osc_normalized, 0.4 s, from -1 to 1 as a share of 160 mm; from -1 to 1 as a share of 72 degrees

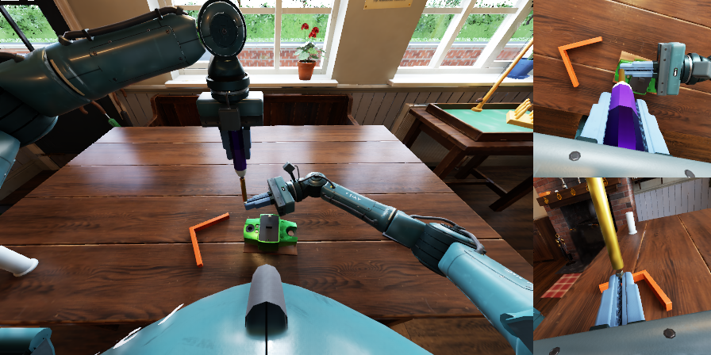R 433 51 129, -27 96 -11, 96 27 0, 3. L 433 61 309, 0 -1 -100, 2 -100 1, 28. Base. Head 0 43. Camera 112 0 535, 73 0 -68, 0 -100 0

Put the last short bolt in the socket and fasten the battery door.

[0.000, 0.000, 0.000, 0.000, 0.000, 0.000, 1.00, -0.005, 0.002, -0.056, 0.000, 0.000, 0.000, 0.98, 0.000, 0.000, 0.000, 0.000, 0.000]
